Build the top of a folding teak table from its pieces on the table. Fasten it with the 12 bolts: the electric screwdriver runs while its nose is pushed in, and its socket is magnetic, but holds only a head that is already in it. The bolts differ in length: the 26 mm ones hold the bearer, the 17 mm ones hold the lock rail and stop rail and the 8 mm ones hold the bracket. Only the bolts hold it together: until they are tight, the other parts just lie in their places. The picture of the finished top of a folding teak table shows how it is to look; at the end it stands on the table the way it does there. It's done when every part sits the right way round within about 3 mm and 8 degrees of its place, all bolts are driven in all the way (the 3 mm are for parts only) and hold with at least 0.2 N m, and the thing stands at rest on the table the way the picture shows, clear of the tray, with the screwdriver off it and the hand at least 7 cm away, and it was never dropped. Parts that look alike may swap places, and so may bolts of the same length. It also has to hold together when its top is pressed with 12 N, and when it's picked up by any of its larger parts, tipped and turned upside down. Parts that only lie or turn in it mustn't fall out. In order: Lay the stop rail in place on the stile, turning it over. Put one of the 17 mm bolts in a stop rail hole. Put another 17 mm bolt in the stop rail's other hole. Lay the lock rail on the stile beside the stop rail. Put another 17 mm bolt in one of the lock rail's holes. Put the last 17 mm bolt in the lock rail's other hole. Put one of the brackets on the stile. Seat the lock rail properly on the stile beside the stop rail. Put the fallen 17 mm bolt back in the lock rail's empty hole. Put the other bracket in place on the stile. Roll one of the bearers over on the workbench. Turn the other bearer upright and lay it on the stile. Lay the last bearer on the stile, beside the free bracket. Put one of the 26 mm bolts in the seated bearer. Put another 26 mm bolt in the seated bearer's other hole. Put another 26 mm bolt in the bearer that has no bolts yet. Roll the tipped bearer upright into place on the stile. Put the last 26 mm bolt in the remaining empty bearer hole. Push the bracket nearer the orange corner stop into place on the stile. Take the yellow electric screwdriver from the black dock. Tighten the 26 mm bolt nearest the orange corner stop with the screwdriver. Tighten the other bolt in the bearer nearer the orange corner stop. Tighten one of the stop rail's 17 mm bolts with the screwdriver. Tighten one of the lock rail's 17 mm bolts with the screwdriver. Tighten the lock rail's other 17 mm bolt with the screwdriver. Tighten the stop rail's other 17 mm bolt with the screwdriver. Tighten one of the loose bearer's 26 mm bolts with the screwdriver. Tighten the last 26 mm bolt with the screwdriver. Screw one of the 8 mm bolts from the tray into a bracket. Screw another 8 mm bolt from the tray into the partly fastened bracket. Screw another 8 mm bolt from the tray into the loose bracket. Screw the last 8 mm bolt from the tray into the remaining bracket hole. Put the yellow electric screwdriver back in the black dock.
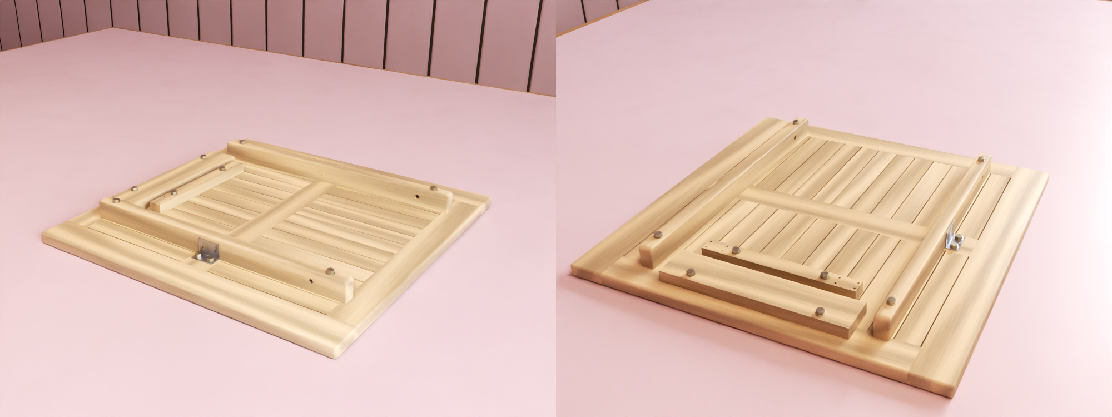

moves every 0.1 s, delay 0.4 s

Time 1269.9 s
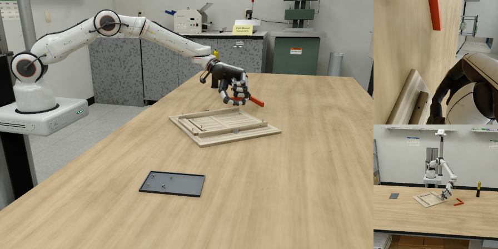C520 R547591554500560420600504504000t524558654i527575656m509562599r486558588l470557580e418511581

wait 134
R499495499m500500501r500500501
R499485499t500498500i499502500m500500502r500499502l500499502
R498476500t500496500i499505500m500500503r500499504
R498473500t500495500i499506500m500499505r500499504l500500503
R499477500t500496500m500500503r500500504l500500503
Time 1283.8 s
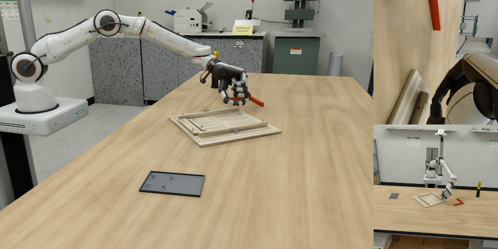C520 R547591554500560420600504504000t524558654i527575656m509562599r486558588l470557580e418511581

R499487499m500500503r500500502
hold
hold
hold
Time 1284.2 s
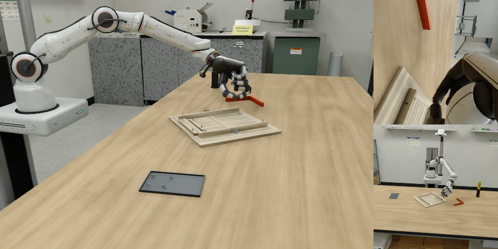C520 R547583554501560420600504504000t524555654i526579656m509562603r486557592l470556582e416508581

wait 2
R499497499
R499495498502500500500
R500494496505501499500
R500493493508501499500
R500495489512502499500
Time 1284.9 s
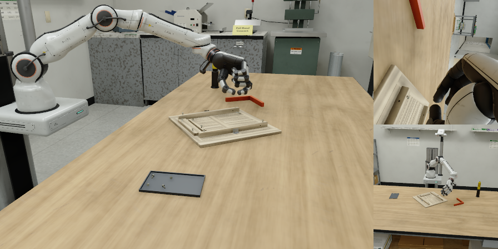C520 R547580554500560420600504504000t524553654i526581656m509562605r486557594l470556584e416507581

R500496487516503499500
R501498486518503499500
R501498485518502498500
R500500484519503498500
